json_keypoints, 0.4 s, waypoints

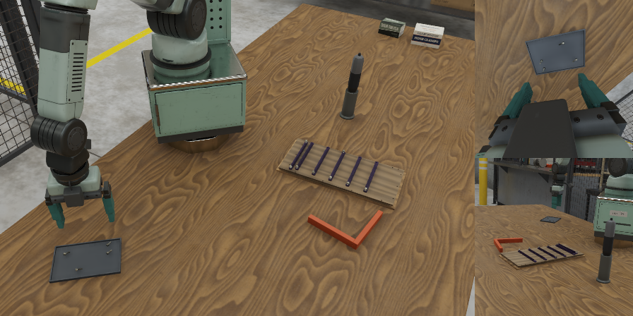R 373 -301 102, 0 0 -100, -7 -100 0, 94. Camera 1068 -148 809, -74 19 -65, 24 97 1
{"arm": {"points": [373.1, -301.8, 222.5, 376.9, -244.5, 102.7, 369.3, -358.3, 102.3]}}

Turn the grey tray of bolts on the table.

{"arm": {"points": [369.1, -308.7, 221.5, 373.0, -251.8, 101.5, 365.4, -365.6, 101.5]}}
